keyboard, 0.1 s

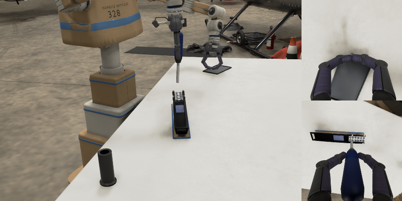R 86 317 1269, 4 100 0, 4 -1 100, 26, tips 0 -21 145, 0 22 146. L 299 534 1744, -12 95 -29, -94 -1 35, 0, tips 0 8 130, 0 -6 130. Base. Camera 558, -2 37 93, 100 6 0

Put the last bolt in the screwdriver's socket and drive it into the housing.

R> x15 L> a11 r1 s12 k2 j1
